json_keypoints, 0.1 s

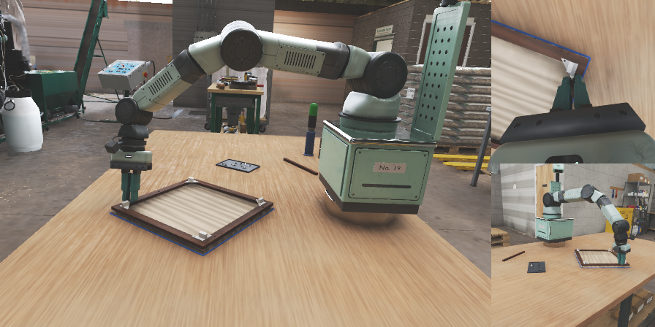R 636 37 34, 2 24 -97, 100 -10 0, 11. Camera 373 879 396, -4 -96 -29, -100 3 5
{"arm": {"points": [633.8, 8.2, 150.9, 620.8, 38.6, 34.5, 651.6, 35.6, 34.4]}}

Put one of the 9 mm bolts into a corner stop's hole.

{"arm": {"points": [633.7, 8.4, 149.9, 615.6, 39.2, 33.6, 656.5, 35.3, 33.4]}}
